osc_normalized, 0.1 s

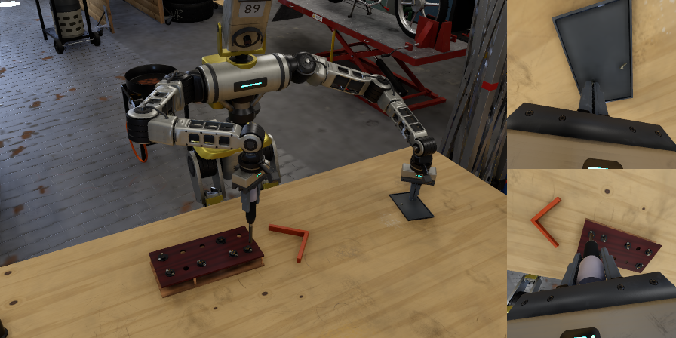R 463 -160 983, -1 -1 -100, 50 -87 0, 34. L 423 495 775, 0 1 -100, -64 -77 0, 2. Base. Camera 1428 -606 1794, -76 36 -55, 42 91 0

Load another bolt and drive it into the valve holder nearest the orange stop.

[-0.001, 0.012, 0.009, 0.000, 0.000, 0.000, 0.55, 0.002, 0.001, 0.006, 0.000, 0.000, 0.000, 1.00, 0.000, 0.000, 0.000]
